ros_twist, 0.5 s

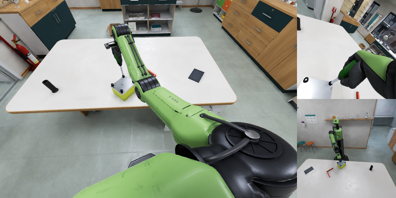R 739 -77 1003, -1 -1 -100, 98 19 -1, 28, tips 16 24 124, 24 67 125, 7 67 125, -10 43 56. Base. Head -22 56. Camera 117 -27 1435, 52 -21 -83, -38 -93 0

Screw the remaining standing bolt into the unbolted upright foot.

twist: {linear: {x: -0.002, y: -0.005, z: 0.000}, angular: {x: -0.01, y: 0.00, z: 0.00}}
gripper: {position: 0.013}
thumb: {thumb_x: 0.000, thumb_y: 0.000, thumb_z: 0.000}
index: {index_x: 0.000, index_y: 0.000, index_z: 0.000}
middle: {middle_x: 0.000, middle_y: 0.000, middle_z: 0.000}
ring: {ring_x: 0.000, ring_y: 0.000, ring_z: 0.000}
cmd_vel: {linear: {x: 0.000, y: 0.000}, angular: {z: 0.000}}
head: {pan: 0.00, tilt: 0.00}
